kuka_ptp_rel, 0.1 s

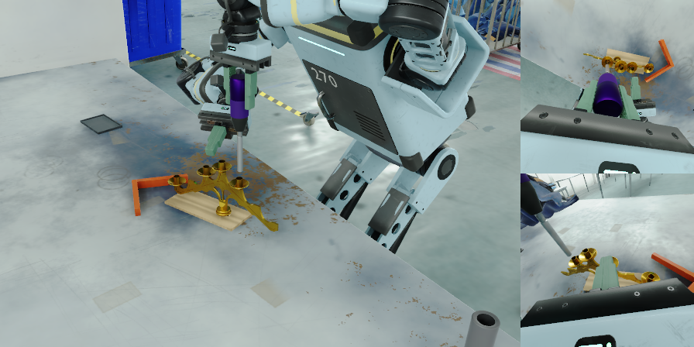R joints 78 30 -70 130 5 -61 53, 486 28 895, 72 61 -34, 65 -76 0, 0. L joints 158 31 -108 103 120 -86 -94, 473 130 1040, 1 0 -100, 35 -94 0, 36. Torso joints 350. Base. Camera 1000 1012 1442, -48 -73 -48, -84 54 1

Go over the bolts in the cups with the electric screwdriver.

R: GRIP(0.2)
L: PTP_REL {A1 -0.19, A2 0.08, A3 -0.08, A4 -0.01, A5 -0.20, A6 0.10, A7 -0.10}
L: GRIP(0.3)
